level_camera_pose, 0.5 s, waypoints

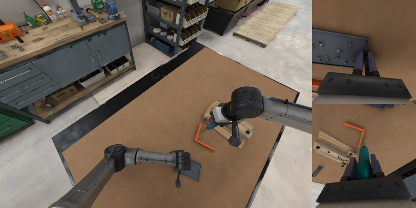R 268 443 162, 0 100 0, -100 0 -1, 34. L 127 732 15, 0 100 0, -93 0 37, 9. Base. Head 0 60. Camera 747, 0 87 50, 100 0 0
R567611290500600500400500499034 L532683254500600500407500537009 B500500500 E500500

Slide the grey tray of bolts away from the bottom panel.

R567610290500600501400500499000 L531683254500600500407500537000
